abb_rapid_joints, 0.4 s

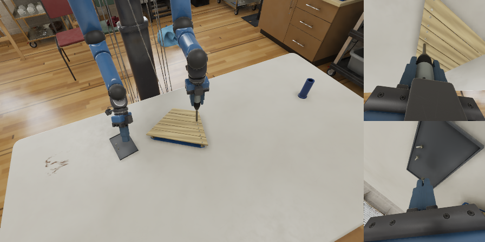R joints -4 -10 84 -18 -40 -37, 468 -236 53, 56 -16 -81, -60 59 -54, 2. L joints -13 12 88 0 -101 0, 499 122 178, -1 0 -100, -22 -98 0, 33. Torso joints 821. Base. Camera 1102 -160 832, -61 20 -76, 38 92 -6
T_ROB_R: MoveAbsJ [-3.5,-10.5,83.5,-18.0,-40.1,-36.6], vmax, fine, tool0;
T_ROB_R: g_MoveTo 1.8;
T_ROB_L: MoveAbsJ [-12.7,12.2,88.5,-0.1,-101.1,0.1], vmax, fine, tool0;
T_ROB_L: g_MoveTo 32.7;
Set_torso [821.3];
Set_base [0.0,0.0,0.0];

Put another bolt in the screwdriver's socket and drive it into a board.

T_ROB_R: MoveAbsJ [-8.5,-14.5,82.7,-36.3,-29.7,-40.2], vmax, fine, tool0;
T_ROB_R: g_MoveTo 0.0;
T_ROB_L: MoveAbsJ [-12.6,12.0,88.0,-0.1,-100.4,0.0], vmax, fine, tool0;
T_ROB_L: g_MoveTo 0.0;
Set_base [0.0,0.1,0.0];
